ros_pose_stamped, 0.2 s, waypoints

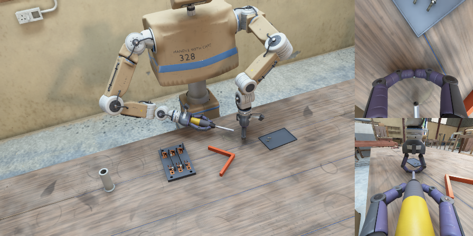R 258 -38 61, 49 83 -25, 86 -51 0, 26, tips 0 -22 146, 0 21 146. L 342 109 -3, 0 0 -100, 86 -50 0, 0, tips 0 8 129, 0 -7 129. Base. Camera 1372 -416 1025, -78 16 -61, 29 95 -12
right_pose: {position: {x: 0.2583, y: -0.0381, z: 0.0608}, orientation: {x: -0.686, y: -0.391, z: -0.533, w: 0.304}}
right_gripper: {position: 0.0259}
right_thumb: {thumb_x: 0.0000, thumb_y: -0.0217, thumb_z: 0.1457}
right_index: {index_x: 0.0000, index_y: 0.0208, index_z: 0.1460}
left_pose: {position: {x: 0.3416, y: 0.1095, z: -0.0026}, orientation: {x: 0.867, y: 0.499, z: 0.000, w: 0.000}}
left_gripper: {position: 0.0000}
left_thumb: {thumb_x: 0.0000, thumb_y: 0.0082, thumb_z: 0.1291}
left_index: {index_x: 0.0000, index_y: -0.0069, index_z: 0.1291}
base: {forward: 0.0000, left: 0.0000, turn_left: 0.000}

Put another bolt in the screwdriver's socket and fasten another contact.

right_pose: {position: {x: 0.2605, y: -0.0341, z: 0.0576}, orientation: {x: -0.706, y: -0.354, z: -0.516, w: 0.332}}
right_gripper: {position: 0.0109}
right_thumb: {thumb_x: 0.0000, thumb_y: 0.0004, thumb_z: 0.1365}
right_index: {index_x: 0.0000, index_y: -0.0122, index_z: 0.1290}
left_pose: {position: {x: 0.3413, y: 0.1097, z: -0.0042}, orientation: {x: 0.866, y: 0.500, z: 0.000, w: 0.000}}
left_thumb: {thumb_x: 0.0000, thumb_y: 0.0063, thumb_z: 0.1289}
left_index: {index_x: 0.0000, index_y: -0.0024, index_z: 0.1270}
